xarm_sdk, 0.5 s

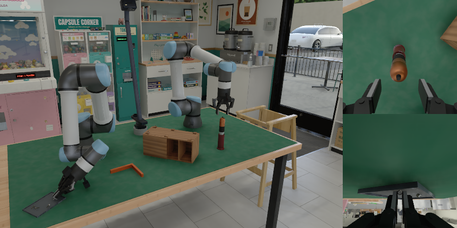R 523 -643 28, 4 -77 -64, 100 5 0, 6. L 492 332 249, 0 -1 -100, -34 -94 0, 55. Camera 1676 -737 758, -81 48 -32, 51 86 0
right.set_servo_cartesian([522.5, -643.5, 27.6, 179.9, 50.3, 92.9])
right.set_gripper_position(62)
left.set_servo_cartesian([492.0, 332.1, 249.3, 179.8, -0.2, -19.8])
left.set_gripper_position(549)

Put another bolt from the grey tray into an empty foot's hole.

right.set_servo_cartesian([519.2, -617.3, 67.9, 183.5, 46.3, 96.8])
right.set_gripper_position(36)
left.set_servo_cartesian([492.0, 332.1, 249.4, 179.8, -0.2, -19.8])
